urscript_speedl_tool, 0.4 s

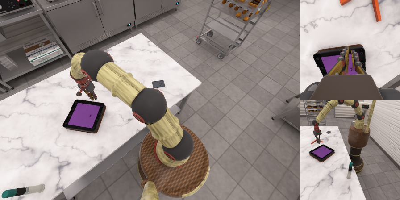R -436 881 506, -1 100 -3, 97 0 -25, 8. Base. Camera 994, 1 88 48, 100 -1 0

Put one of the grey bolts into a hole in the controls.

speedl(in_tool([-0.100, -0.178, 0.051, 0.03, 0.22, -0.69]), a=5)
rq_move(245)
set_base([0.000, 0.000, 0.000])
